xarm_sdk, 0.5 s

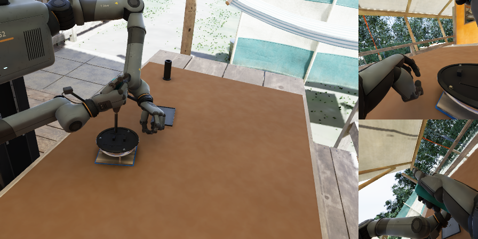R 466 124 1017, -24 93 29, 97 20 14, 0, tips 72 93 78, 24 39 91, 6 28 77, -12 27 72. L 583 145 816, 32 -56 -76, -89 8 -44, 1, tips 17 -34 107, 25 -59 109, 6 -44 75, -13 -40 67. Base. Camera 1050 -610 1478, -36 76 -55, 87 48 10
right.set_servo_cartesian([466.3, 124.1, 1017.5, 26.5, -71.4, -103.4])
right.set_gripper_position(0)
right.move_thumb(71.7, 92.9, 78.1)
right.move_index(23.7, 39.5, 90.6)
right.move_middle(5.6, 27.9, 76.8)
right.move_ring(-11.8, 26.9, 71.7)
left.set_servo_cartesian([583.1, 144.9, 816.4, -150.1, -28.3, -110.5])
left.set_gripper_position(13)
left.move_thumb(17.2, -33.6, 107.4)
left.move_index(25.0, -59.2, 109.0)
left.move_middle(5.6, -43.9, 74.6)
left.move_ring(-13.1, -39.9, 66.9)
base.move(0.0, 0.0, 0.0)

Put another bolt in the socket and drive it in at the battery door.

right.set_servo_cartesian([465.8, 121.4, 1011.4, 23.3, -71.6, -100.5])
right.move_thumb(66.1, 95.3, 78.8)
right.move_index(23.8, 38.1, 82.6)
right.move_middle(5.6, 29.4, 69.7)
right.move_ring(-11.8, 28.6, 65.8)
left.set_servo_cartesian([583.5, 144.8, 816.0, -150.2, -28.3, -110.5])
left.set_gripper_position(11)
left.move_thumb(17.2, -33.5, 107.4)
left.move_index(24.6, -59.3, 109.0)
left.move_middle(5.6, -43.9, 73.9)
left.move_ring(-13.2, -40.4, 66.2)
